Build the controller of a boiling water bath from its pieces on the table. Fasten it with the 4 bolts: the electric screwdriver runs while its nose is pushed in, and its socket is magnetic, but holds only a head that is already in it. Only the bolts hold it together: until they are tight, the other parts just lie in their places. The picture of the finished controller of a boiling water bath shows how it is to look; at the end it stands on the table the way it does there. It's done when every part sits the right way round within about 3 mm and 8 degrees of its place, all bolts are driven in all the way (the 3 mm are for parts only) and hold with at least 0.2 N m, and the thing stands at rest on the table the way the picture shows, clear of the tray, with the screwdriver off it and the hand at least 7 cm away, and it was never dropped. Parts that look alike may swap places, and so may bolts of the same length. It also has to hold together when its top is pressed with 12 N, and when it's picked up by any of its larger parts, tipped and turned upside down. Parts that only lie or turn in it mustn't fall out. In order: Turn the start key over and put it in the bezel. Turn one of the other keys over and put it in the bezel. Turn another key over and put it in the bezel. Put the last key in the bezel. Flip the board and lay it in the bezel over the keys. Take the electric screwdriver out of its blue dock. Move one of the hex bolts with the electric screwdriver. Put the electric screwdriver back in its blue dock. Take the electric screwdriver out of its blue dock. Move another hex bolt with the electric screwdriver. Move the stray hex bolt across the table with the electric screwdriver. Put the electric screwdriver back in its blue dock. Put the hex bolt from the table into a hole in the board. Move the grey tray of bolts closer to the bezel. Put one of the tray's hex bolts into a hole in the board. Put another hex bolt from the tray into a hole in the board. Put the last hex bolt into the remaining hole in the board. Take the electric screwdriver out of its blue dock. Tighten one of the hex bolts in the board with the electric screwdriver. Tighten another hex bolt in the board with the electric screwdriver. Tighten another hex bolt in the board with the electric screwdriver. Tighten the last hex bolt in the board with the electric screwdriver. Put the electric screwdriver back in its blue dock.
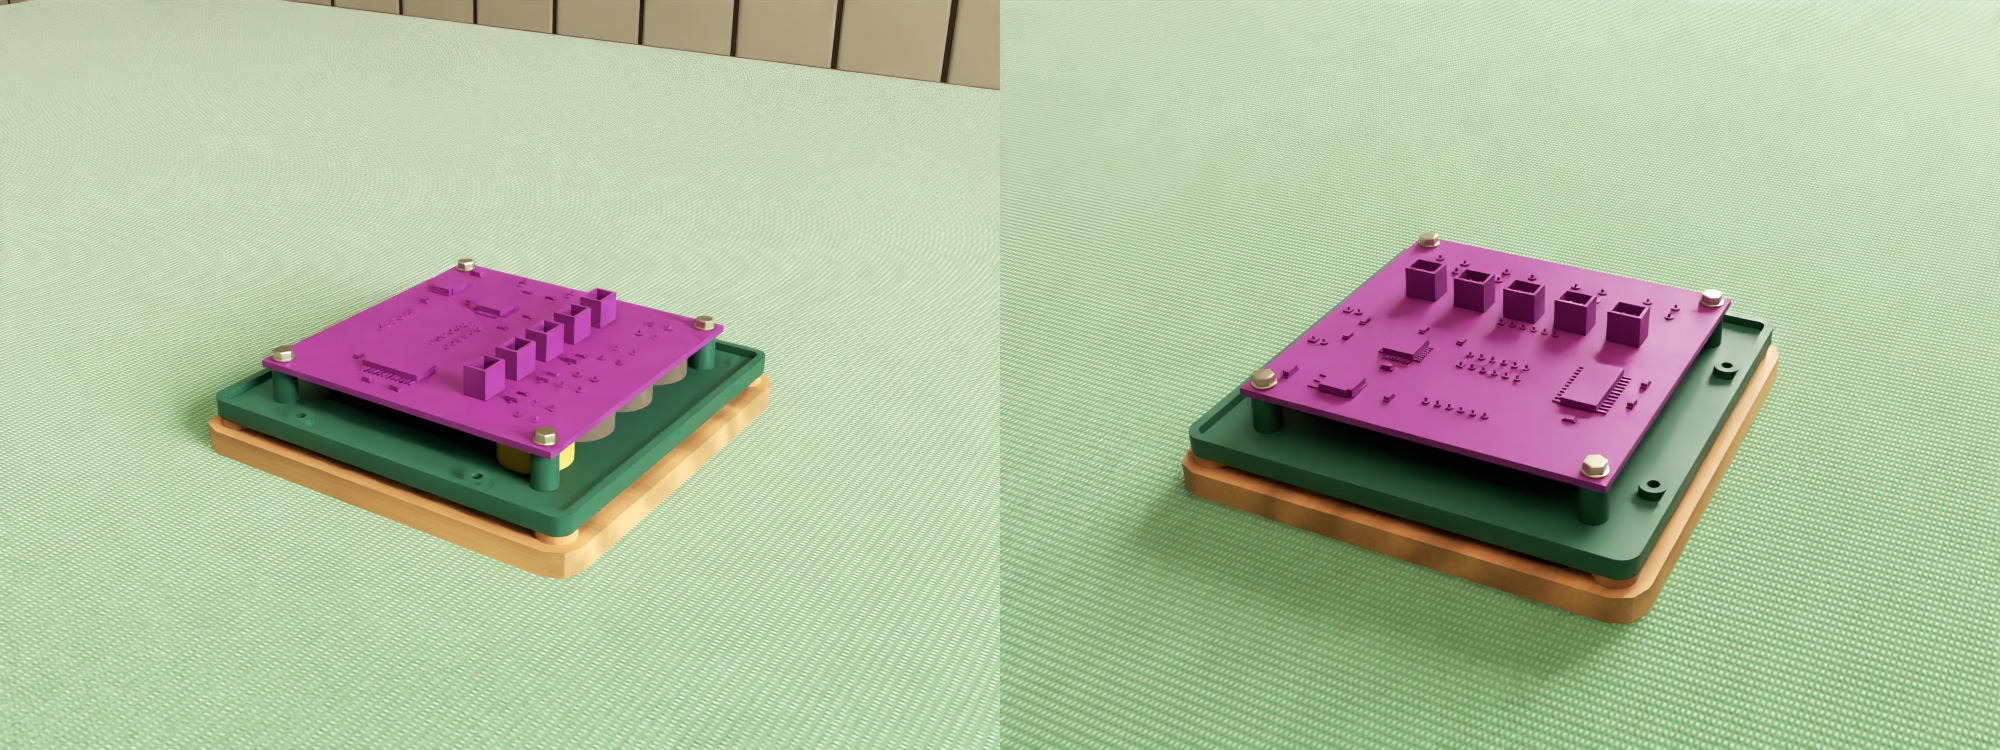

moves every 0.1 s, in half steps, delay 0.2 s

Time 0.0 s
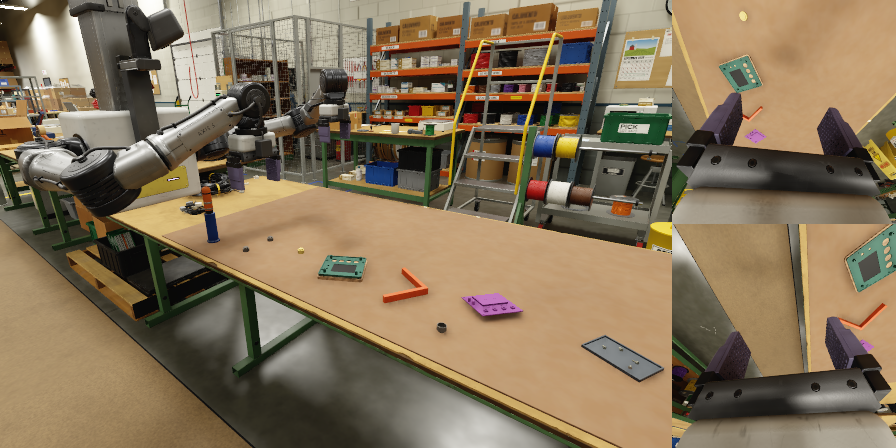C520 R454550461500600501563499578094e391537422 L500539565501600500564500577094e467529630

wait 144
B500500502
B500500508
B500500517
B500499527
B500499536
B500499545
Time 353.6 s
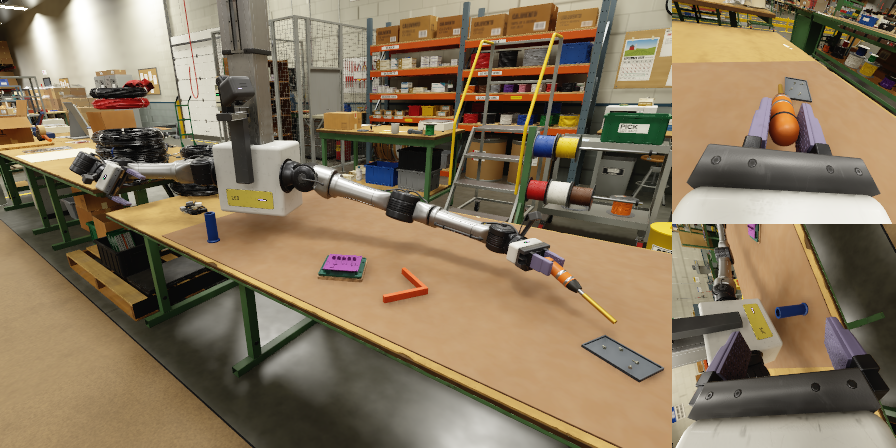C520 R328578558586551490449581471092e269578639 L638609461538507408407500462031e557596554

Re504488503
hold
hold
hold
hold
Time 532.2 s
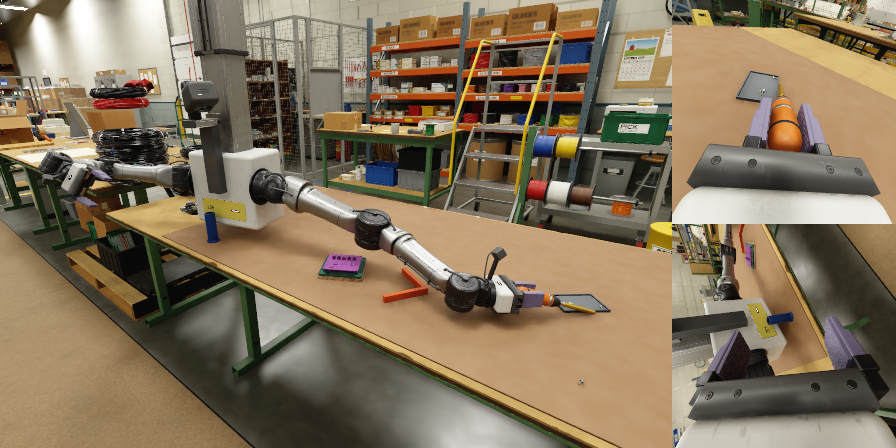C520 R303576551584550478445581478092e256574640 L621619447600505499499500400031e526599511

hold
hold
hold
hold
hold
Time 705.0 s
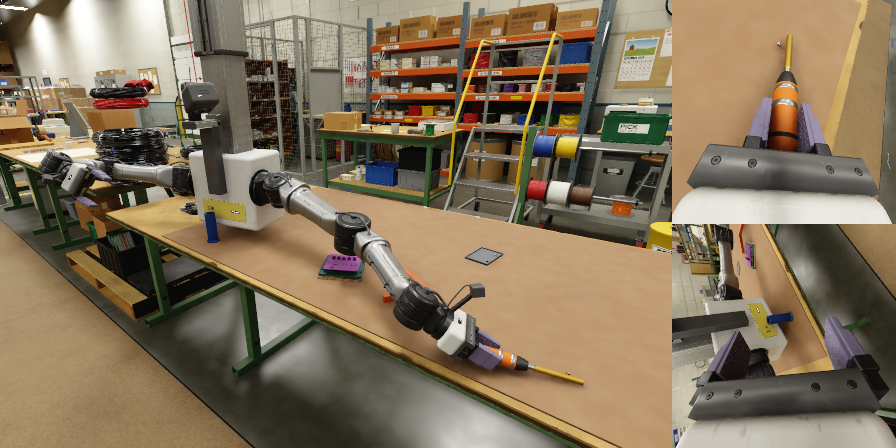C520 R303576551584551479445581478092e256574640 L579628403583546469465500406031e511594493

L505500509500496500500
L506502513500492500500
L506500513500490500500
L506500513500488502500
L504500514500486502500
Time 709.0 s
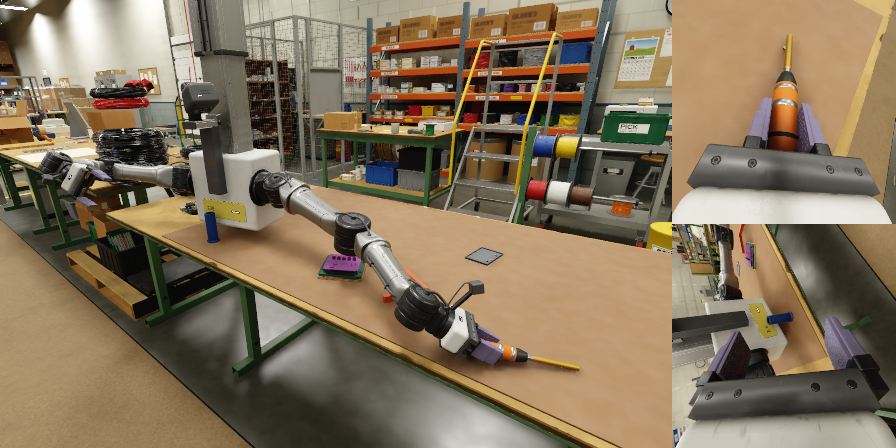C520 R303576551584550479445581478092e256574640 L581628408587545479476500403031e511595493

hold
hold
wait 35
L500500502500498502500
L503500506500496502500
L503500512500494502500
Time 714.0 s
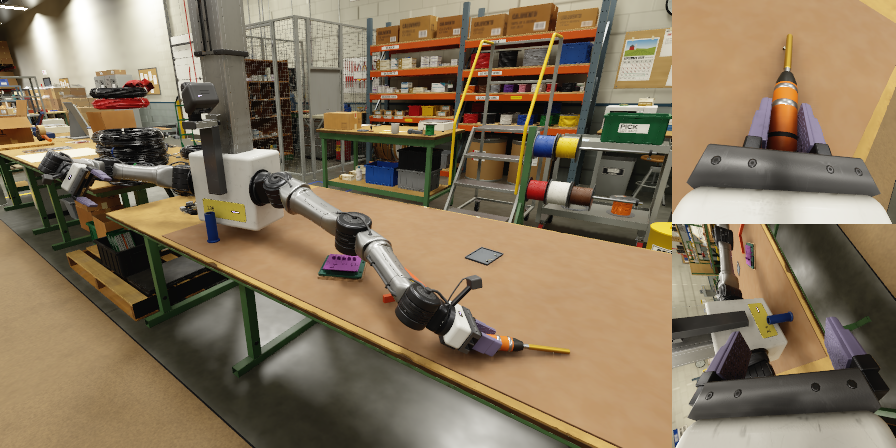C520 R303576551584550479445581478092e256574640 L583628415589546492491500400031e512594494

hold
hold
hold
hold
hold
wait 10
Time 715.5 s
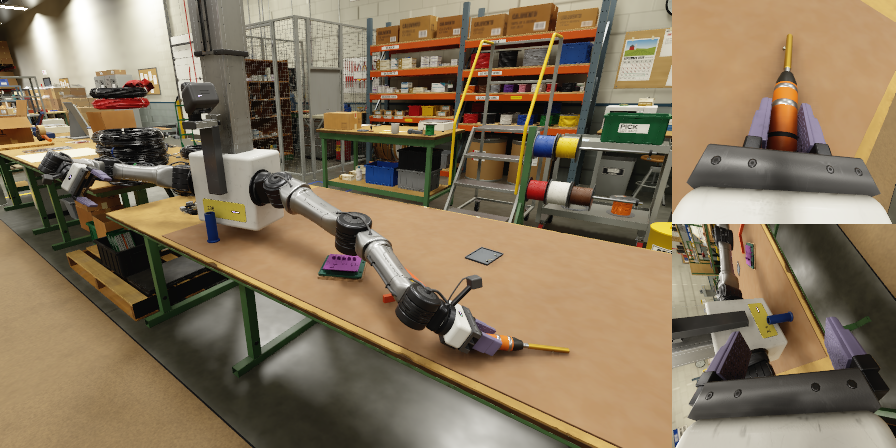C520 R303576551584551479445581478092e256574640 L583628415589546493491500400031e511595494

hold
hold
hold
hold
hold
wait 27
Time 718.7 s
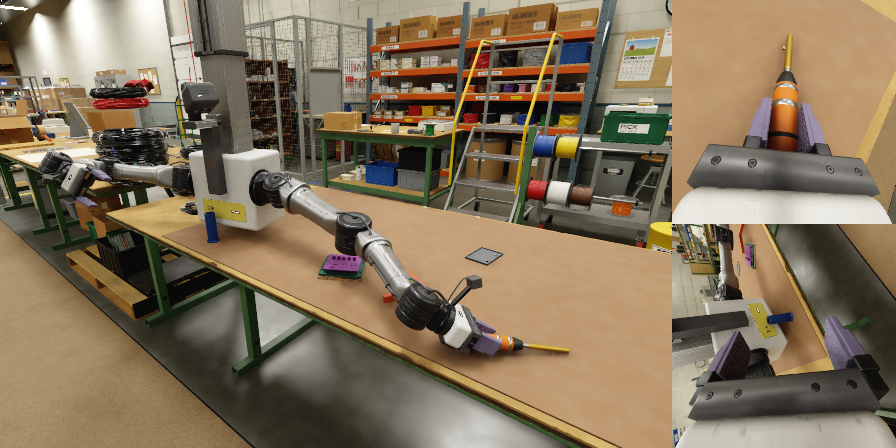C520 R303576551584551479445581478092e256574640 L583628415589546493492500400031e511595494

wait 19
L500500504500496500500
L501500508500494500500
L502500514500490502500
L502500520500486502500
L501500524500484500500
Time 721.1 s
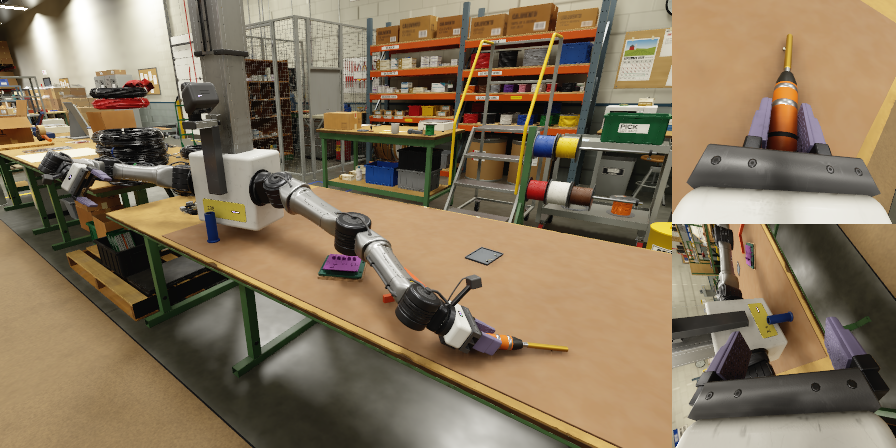C520 R303576551584551479445581478092e256574640 L583628417589546496496500400031e511595493

L501500524500484500500
L501500524500484502500
L499500522500484502500
L499500522500484502500
L497500523500484500500
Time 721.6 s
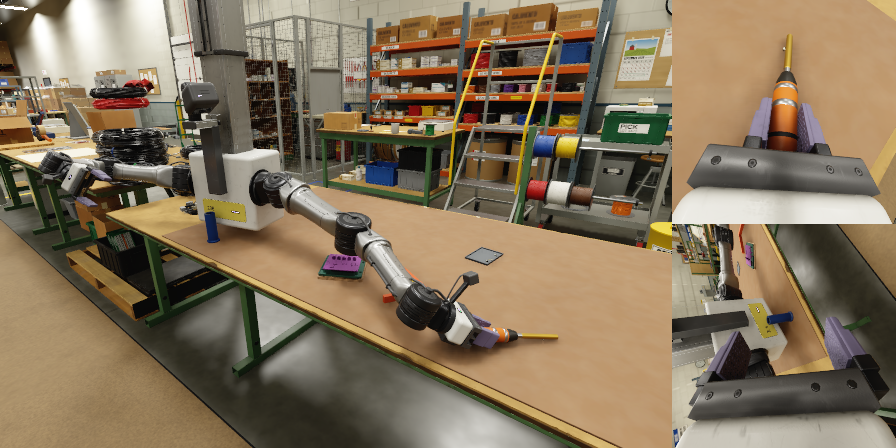C520 R303576551584550479445581478092e256574640 L583628423589546509510500400031e511595493

L497500521500484500500
L496500517500488502500
L497500510500492502500
hold
hold
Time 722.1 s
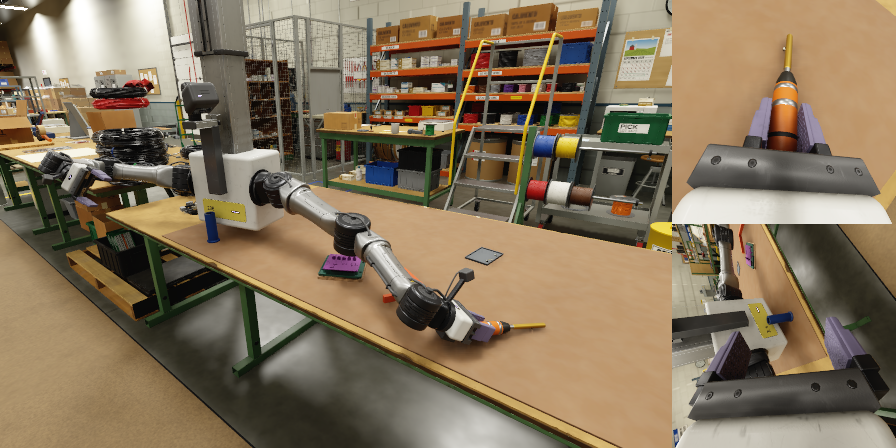C520 R303576551584551479445581478092e256574640 L582628427587546518521500402031e511595493

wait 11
L500500502
hold
hold
hold
hold
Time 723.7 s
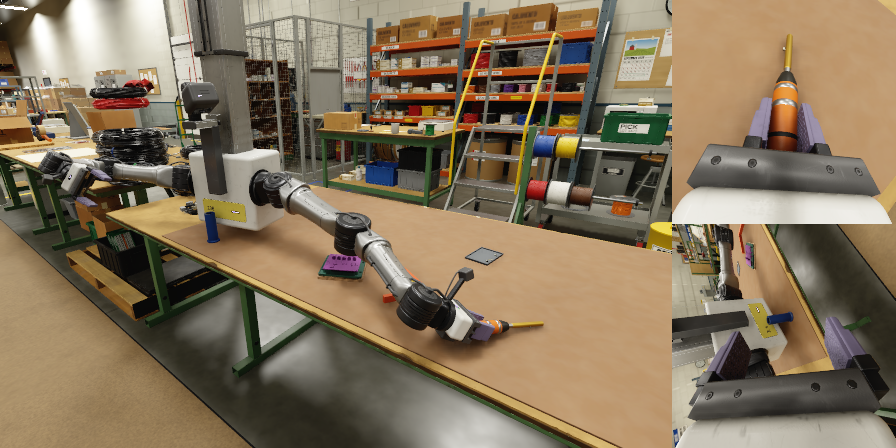C520 R303576551584551479445581478092e256574640 L582628427587546519522500402031e511595493

hold
hold
hold
hold
hold
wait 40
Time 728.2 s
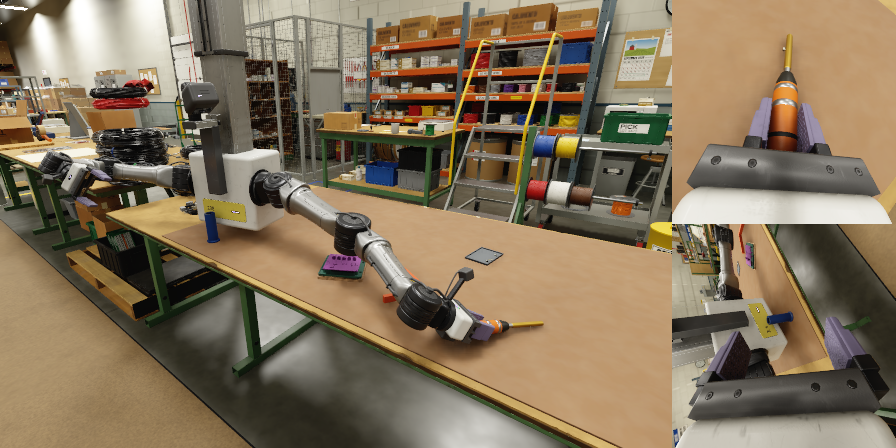C520 R303576551584551479445581478092e256574640 L582628428587546520522500402031e511595493

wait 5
L498500502500498500500
L497500508500494500500
L496500517500490502500
L493500523500486502500
L491500525500482500500
L489500526500480500500
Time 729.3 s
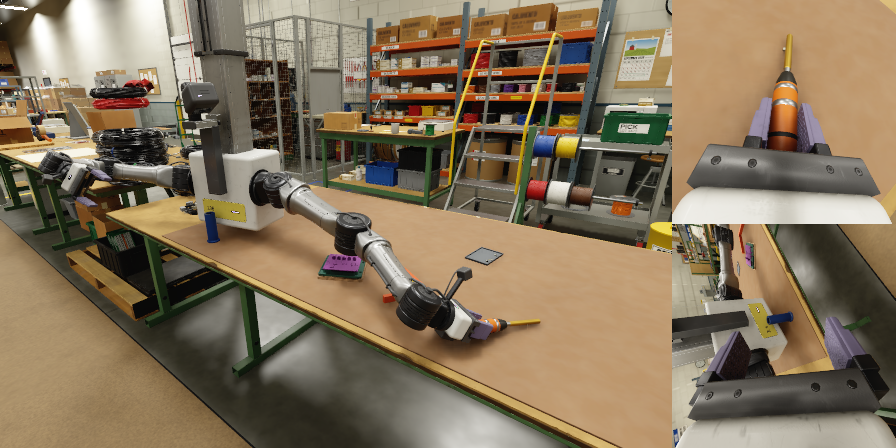C520 R303576551584551479445581478092e256574640 L582628430586546524527500404031e512595494

L489500524500480502500
L490500517500486502500
L493500511500490500500
L497500506
hold
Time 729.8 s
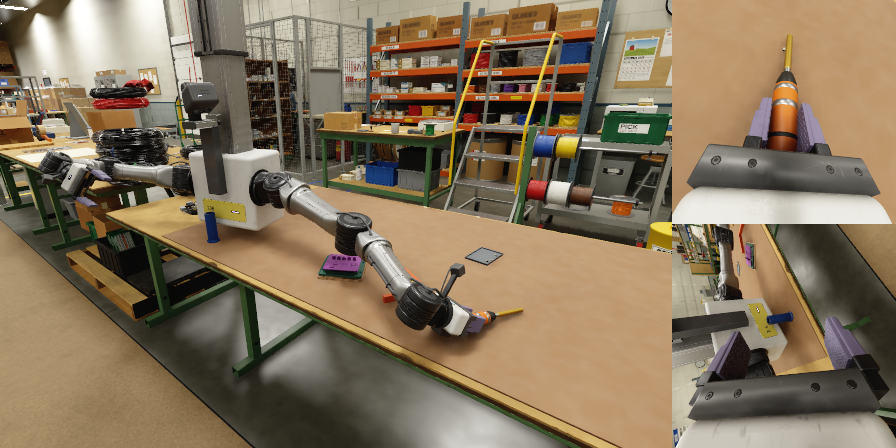C520 R303576551584551479445581478092e256574640 L579628435581546537541500409031e511595494

hold
L500500500
hold
hold
hold
hold
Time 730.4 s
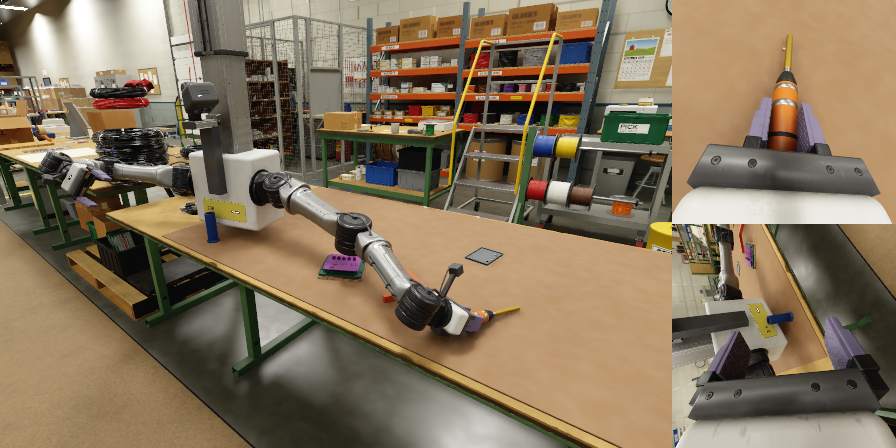C520 R303576551584551479445581478092e256574640 L579628436581545538542500409031e511595494

hold
hold
hold
hold
hold
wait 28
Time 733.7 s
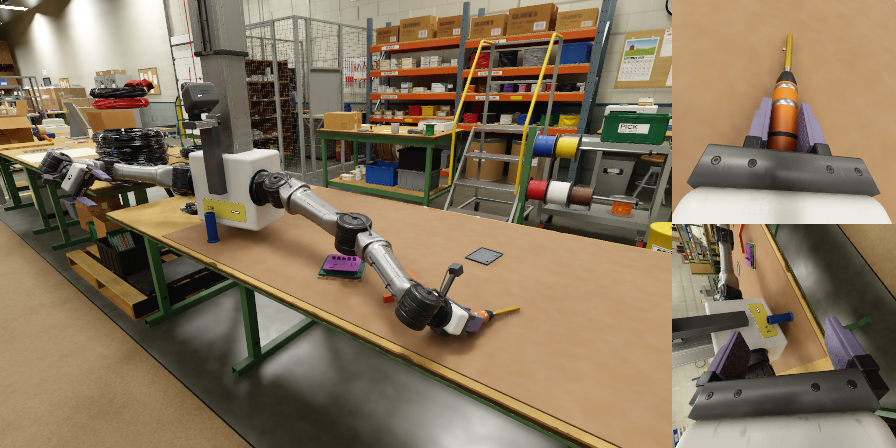C520 R303576551584551479445581478092e256574640 L579628436581545538542500409031e511595494

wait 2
L497500504498496502500
L495500509498492502500
L492500513500488502500
L488500518500484500500
L484500520500484500500
L486500520500484502500
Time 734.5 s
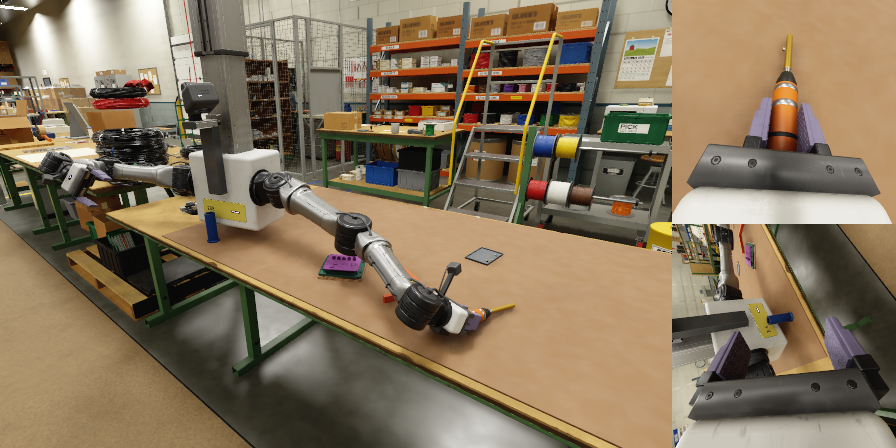C520 R303576551584551479445581478092e256574640 L577628439577545544549500413031e511595493

L490500515500486502500
L491500511498488500500
L493500507
hold
L500500502500498502500
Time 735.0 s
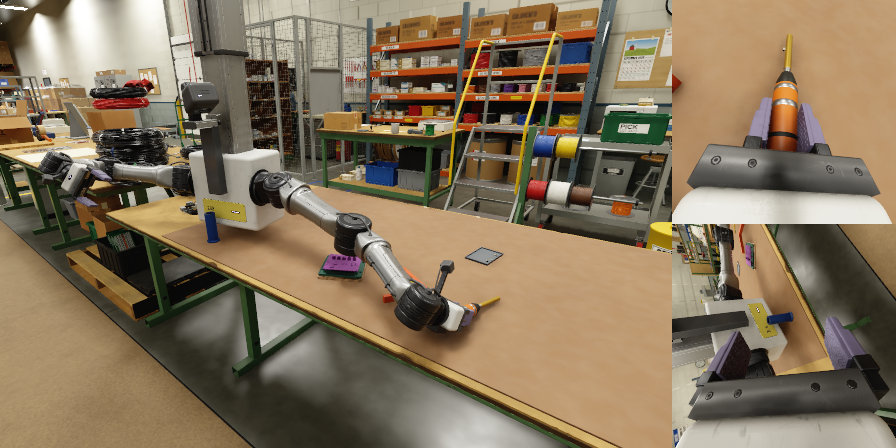C520 R303576551584551479445581478092e256574640 L574628442573545552558499419031e511595494

L500500500
hold
hold
hold
hold
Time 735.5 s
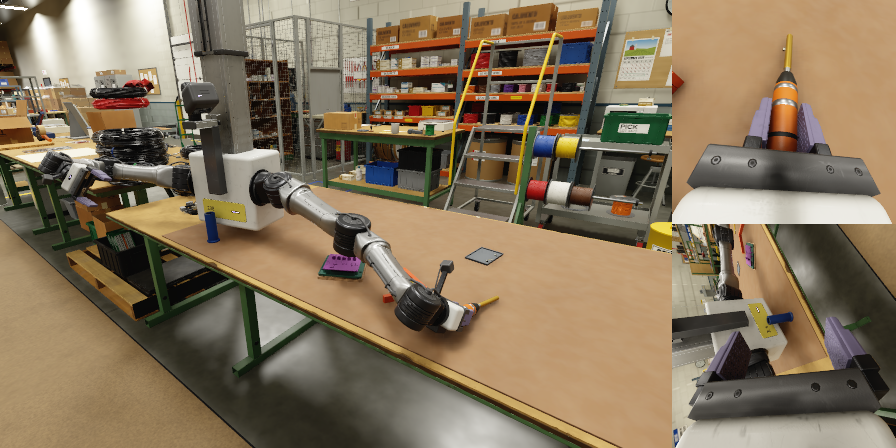C520 R303576551584551479445581478092e256574640 L574628442572546552559500419031e510595493

hold
hold
hold
hold
hold
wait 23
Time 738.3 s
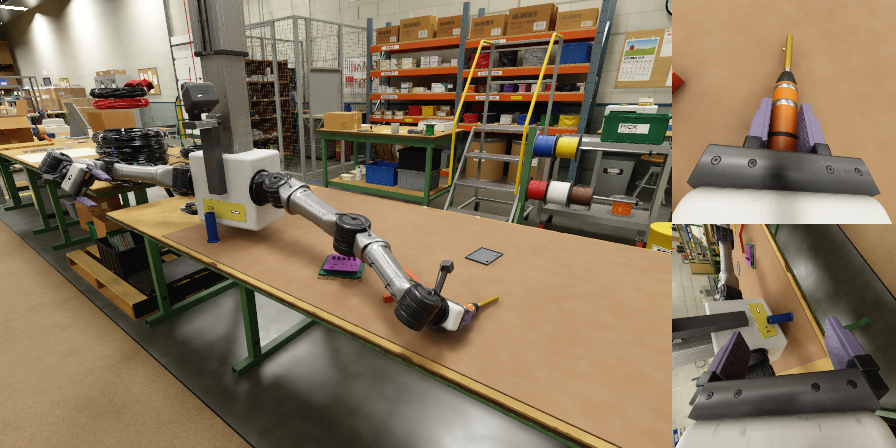C520 R303576551584551479445581478092e256574640 L574628442572546552559500419031e510595493

hold
hold
hold
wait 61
L502498498500504500500
L503492496500506500500
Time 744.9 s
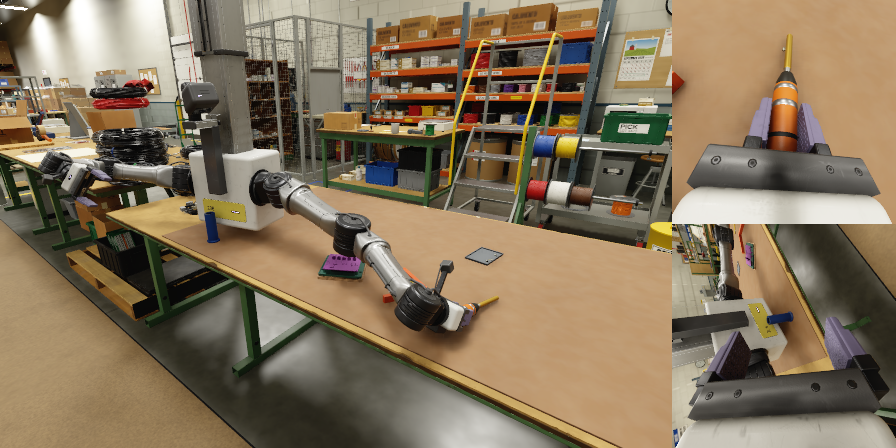C520 R303576551584551479445581478092e256574640 L574628442572546552559500419031e510595493

L505482493500506500500
L505470491500506500500
L499456494500508500500
L496448500500508500500
L495452505500508500500
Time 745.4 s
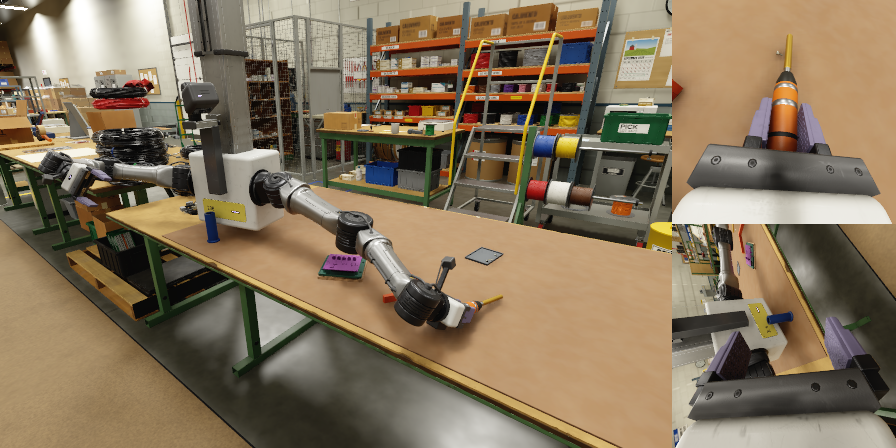C520 R303576551584551479445581478092e256574640 L575623441574546548554500416031e514592496

L495466505502506498500
L496482500
L500494498500500500500
hold
hold
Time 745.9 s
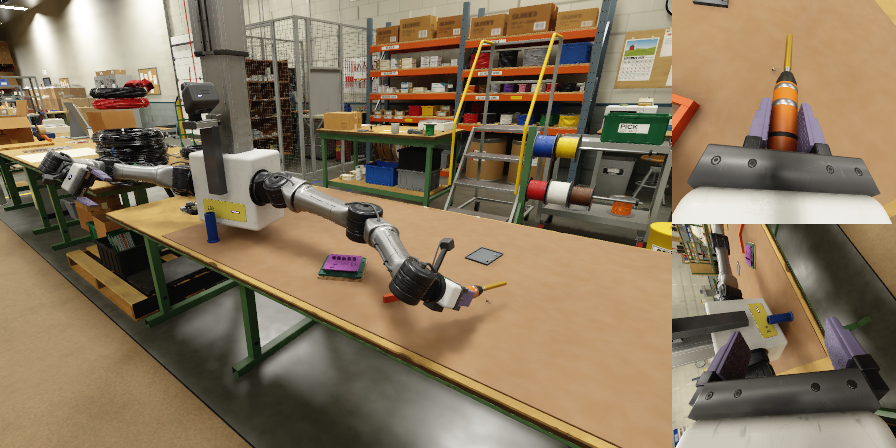C520 R303576551584551479445581478092e256574640 L574614441577546545550500413031e519589500

hold
hold
hold
R500498500 L500498500e502492502
R500492500e500492500 L500490500
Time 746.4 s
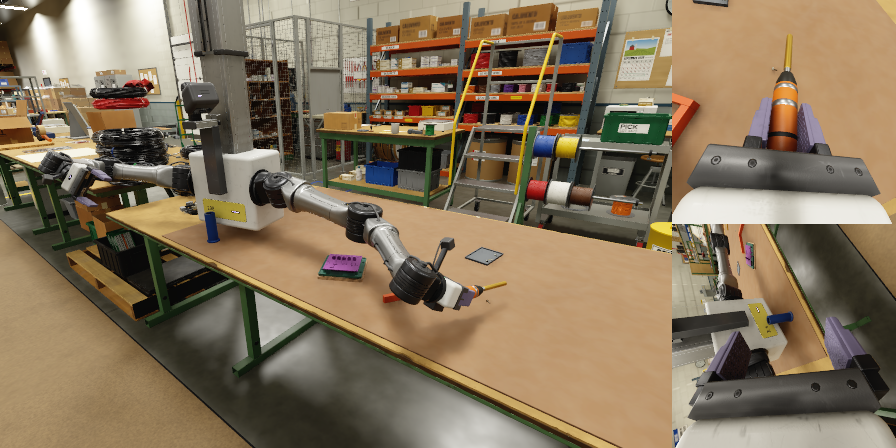C520 R303576551584551479445581478092e256574640 L574614441577546544550500413031e519589500

R502480500e500480500 L500478500
R502470498e500468500 L500468498e500470500
R500462498e500458500 L500460498e500462500
R500450500e500450500 L500450500e500450500
R500442500e500442500 L500442500e500442500
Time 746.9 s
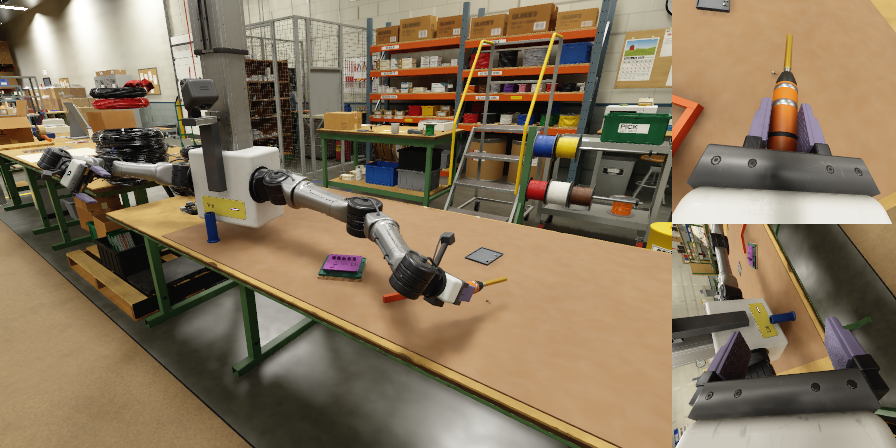C520 R303569551584551479445581478092e256568640 L574608441577546544550500413031e520582500

R500438500e500436500 L502436500e498436500
R500434500e498430500 L502430500e498432500
R502430500e498428500 L500428500e498428500
R502428500e496428500 L500428500e498428500
R500430500e494430501 L500430500e496430500
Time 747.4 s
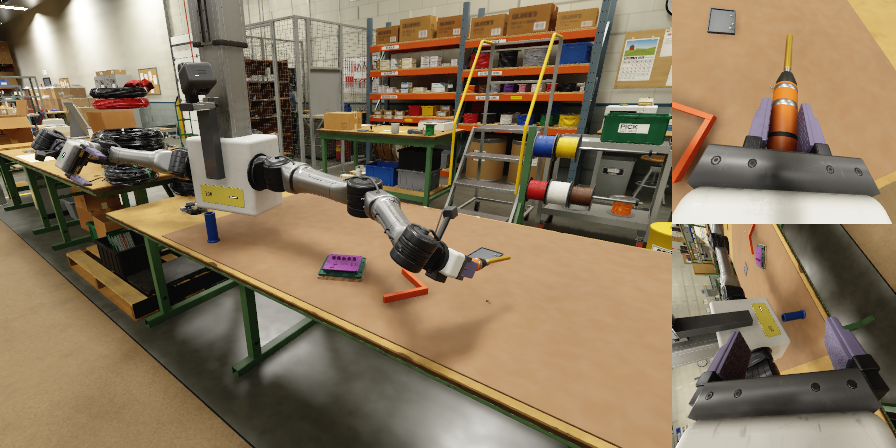C520 R303554551584550479446581478092e257550640 L574592441577546544550500414031e520564500

R500434500e494432501 L500432498e496434499
R500440498e492436499 L500436498e496440499
R500446498e490442499 L500444500e498446500
R500456500e490452501 L500454500e498454500
R500464502e488462501 L500464500e498462500
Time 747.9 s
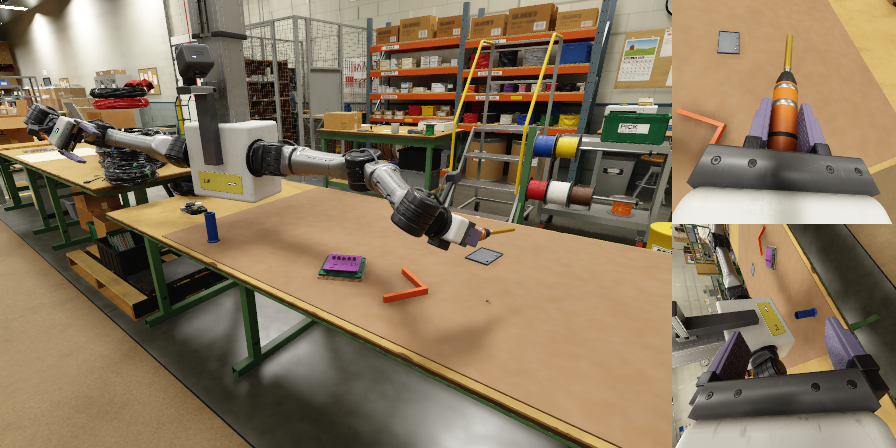C520 R303536551584551479445581478092e258533639 L574574441577546544550500414031e520546500

R500474500e488472501 L500474500
R502486500e490482501 L502484500
Le498502500
Re494500501
Le498512502
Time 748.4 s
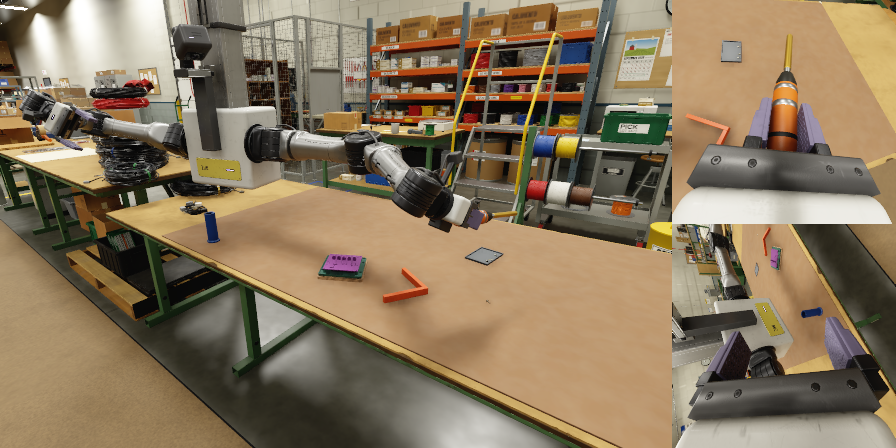C520 R303529551584551479445581478092e257527639 L574567441577547544550500413031e520539500

Re494490501
Le498508500
Re494490503
L500498500e498508500
hold
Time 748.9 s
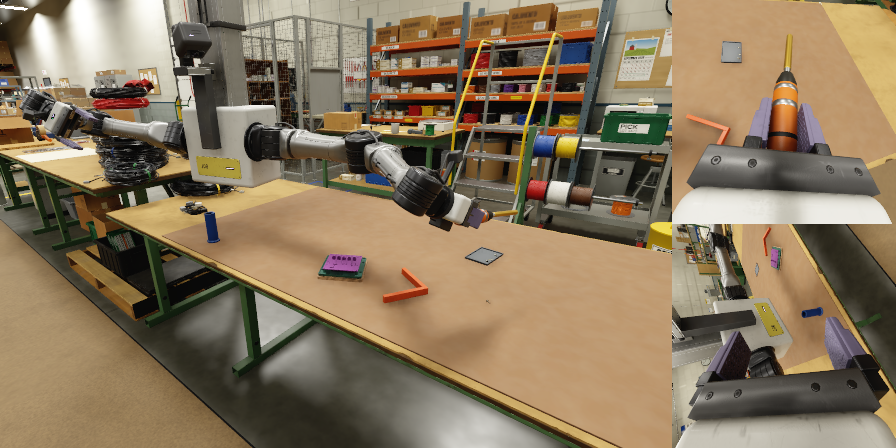C520 R303529551584551479445581478092e257528639 L574567441577546544550500413031e520540500

hold
L500496500
hold
hold
hold
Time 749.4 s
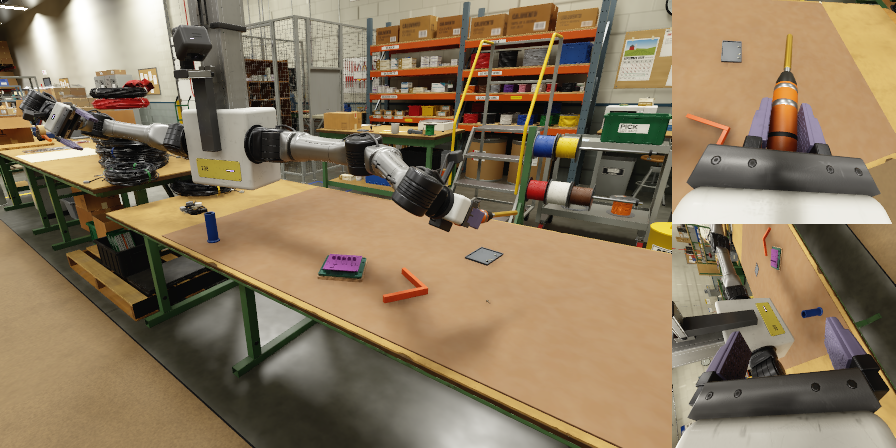C520 R303528551584551479445581478092e257528639 L574567441577546544550500413031e520540500

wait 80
B494501503
B483503509
B469507516
L509498509502500498500 B456511523
B447513527
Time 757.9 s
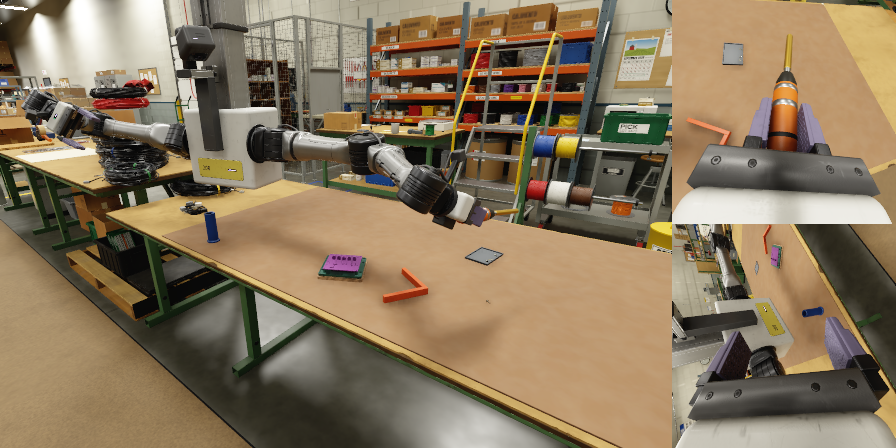C520 R308528553584551481446581477092e260528641 L581567450575547546552500415031e527540509

B443514529
B443516530
B447517529
B454516525
L500498496 B465513519
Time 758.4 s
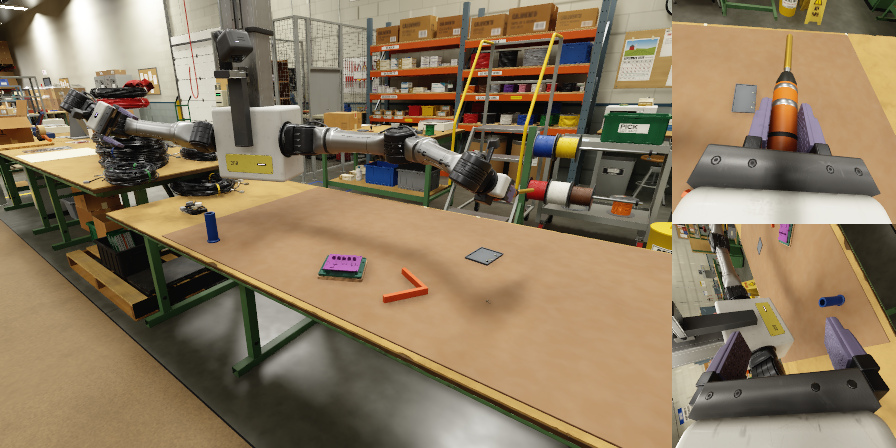C520 R334528567586551490449581471092e277528648 L618567495570546554561500421031e557540546

R496498497 B477509513
B490504506
hold
hold
hold
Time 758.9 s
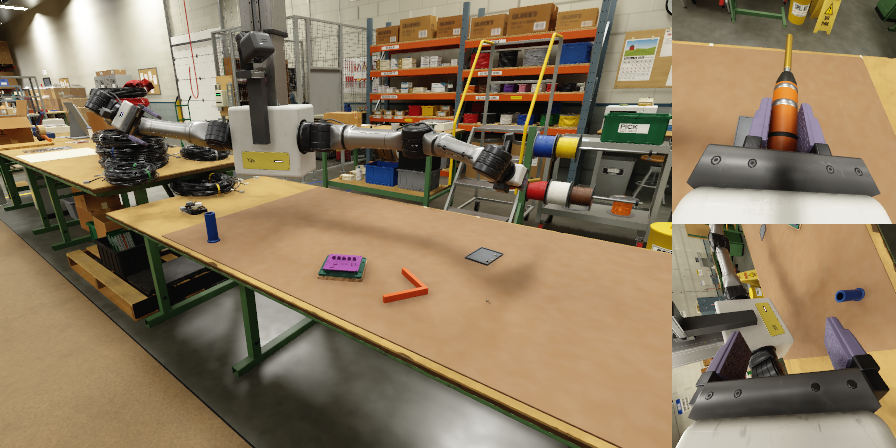C520 R345528572586551493450581469092e284528651 L631567512568546557564500423031e568541561

hold
hold
hold
hold
hold
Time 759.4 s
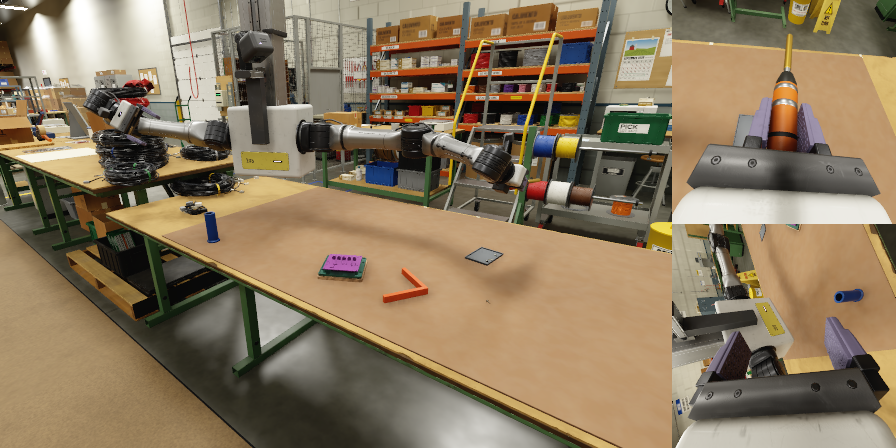C520 R345528572586550494450581469092e284528651 L631567512568546557564500424031e567541560

hold
hold
hold
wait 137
L486500486498504500500
L466500466494508503500
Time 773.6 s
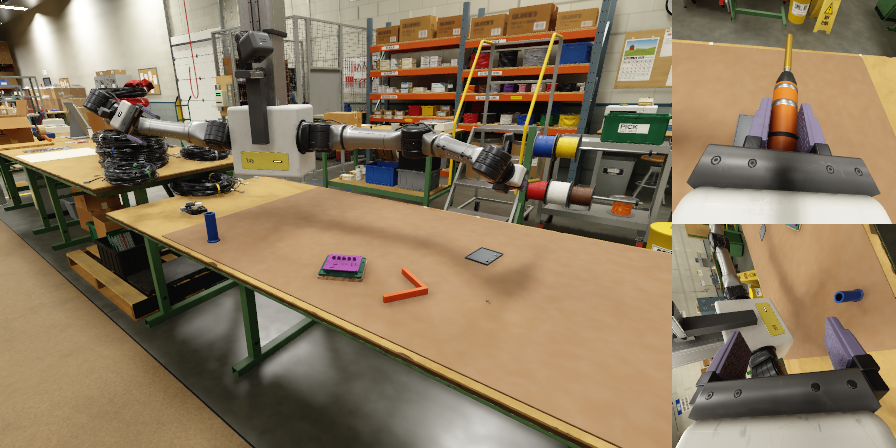C520 R345528572586551494450581469092e284528651 L631567512568546557564500424031e567541560

L445500444489514505500
L427500429485516506500
L418502424485518508500
L418502422485520508500
L420502421485520506500
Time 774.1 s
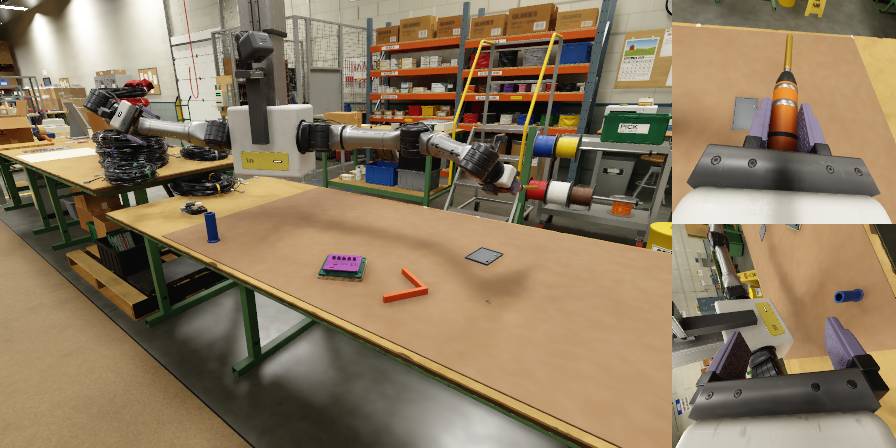C520 R345528572586551494450581469092e284528651 L617567499572554545556495417031e565540557

L420500421485520506500
L418500422483520508500e472490467
L416500424483520508500
L410502429485520508500
L405502435487518510500
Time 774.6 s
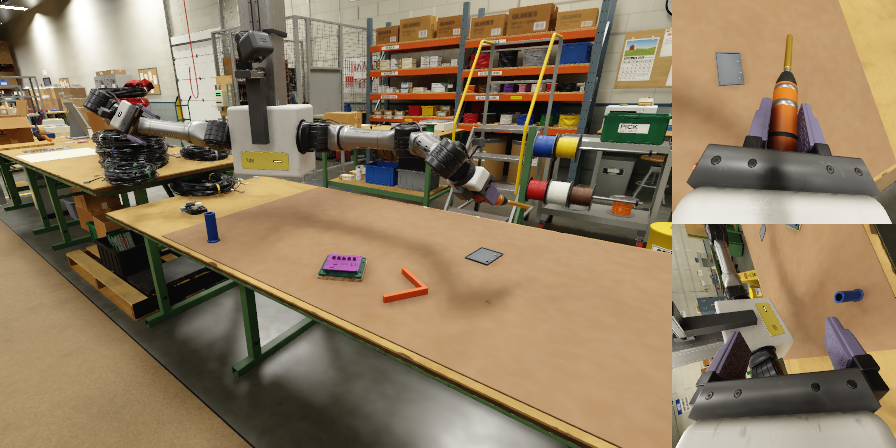C520 R345528572586551494450581469092e284528651 L595567477573564522540485410031e558538548

L401498446487518512500
L396496455487518512500e477490481
L394496461489518511500
L394492461490518513500
L392492461490516513500
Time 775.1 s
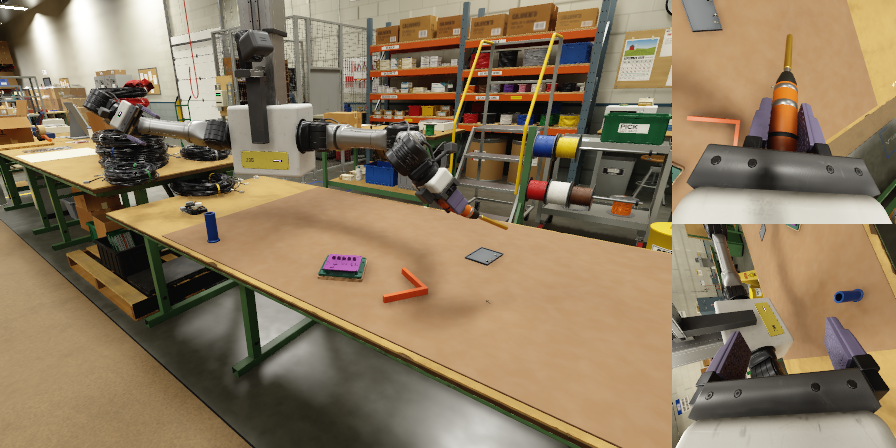C520 R345529572586551494450581469092e284529651 L567568462569573500525476406031e551537541

L392494461489516511500
L393494465489518511500
L392492471490518513500
L392492489490518515500e485494490
Re500498500 L393492513492520517500
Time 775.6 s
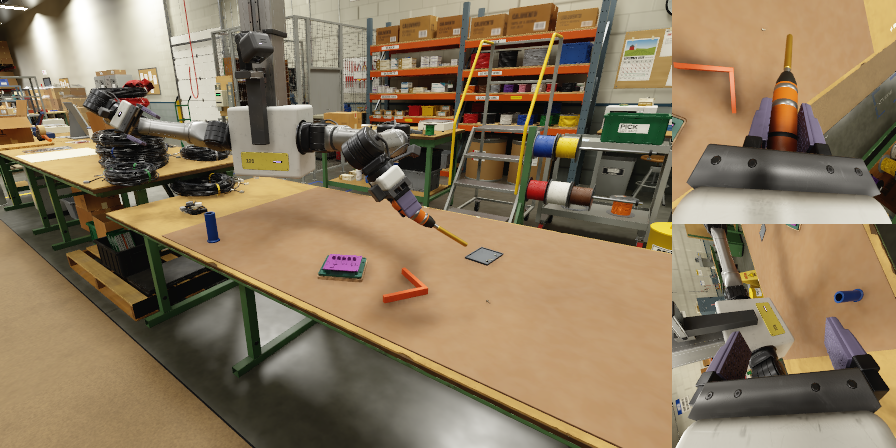C520 R345528572586551494450581469092e284529651 L538566452558580482513470406031e542537534

L398492537494520517500e513498510
L406494556496520517500
L411488563496520519500
L411492565496518519500
L409490566496518519500e511498509
